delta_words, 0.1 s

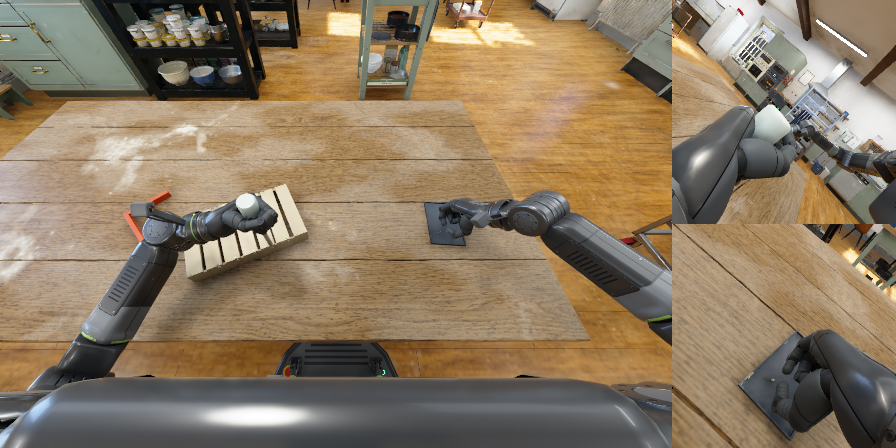R 307 540 325, -16 98 -8, -26 3 96, 2, tips 17 34 106, 18 60 108, 7 43 74, -10 40 66, -21 39 59. L -110 353 213, 86 1 -50, -49 22 -84, 0, tips 35 -63 103, 20 -37 69, 5 -35 69, -9 -31 64, -22 -30 62. Base. Head 0 53. Camera 1325, 0 85 53, 100 0 0

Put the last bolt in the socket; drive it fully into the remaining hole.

R open 1t500500500i500500500m500500499r500500500l500500500 L right 8 down 14 near 23 tipaway 9 tipleft 3t499498499i500491487m500489491r499488489l500489485 B500500500
